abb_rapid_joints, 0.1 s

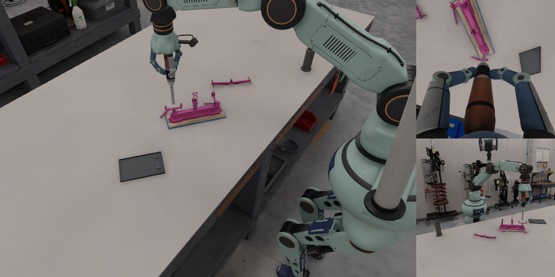R joints -15 47 46 -3 78 -75, 625 164 230, 0 -1 -100, -1 100 -1, 22, tips 0 -25 144, 14 7 142, -14 7 142. Torso joints 253. Base. Camera -13 787 836, 42 -55 -73, -80 -60 -1
MoveAbsJ [-14.9,47.0,46.5,-2.8,77.9,-75.2], vmax, fine, tool0;
g_MoveTo 22.1;
Set_thumb [0.0,-25.3,144.4];
Set_index [14.1,7.2,142.4];
Set_middle [-14.2,7.3,142.1];
Set_torso [253.1];
Set_base [0.0,0.0,0.0];

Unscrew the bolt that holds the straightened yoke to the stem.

MoveAbsJ [-14.8,46.7,47.1,-2.6,77.2,-59.3], vmax, fine, tool0;
g_MoveTo 7.1;
Set_thumb [1.0,3.7,128.4];
Set_index [-6.8,-10.9,124.4];
Set_middle [3.8,-8.6,127.1];
